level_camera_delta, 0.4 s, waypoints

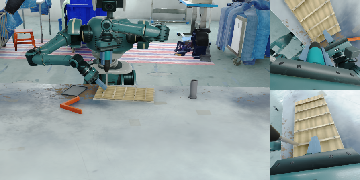R -146 665 1803, 73 68 -5, -7 0 -100, 0. L -141 540 1868, 0 100 0, -76 -1 -65, 38. Base. Camera 705, 1 35 94, 100 -3 0

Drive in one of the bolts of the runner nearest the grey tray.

R500504500501500501500 L500505500501500500490
